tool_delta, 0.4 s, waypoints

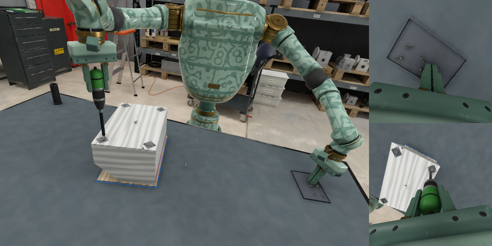R -229 235 566, 1 100 0, -81 0 -59, 34. L 568 558 585, -20 98 -5, -25 0 97, 2. Base. Camera 574, 5 51 86, 100 -10 0

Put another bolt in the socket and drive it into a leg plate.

R500500508499499500490 L500500501500500500499
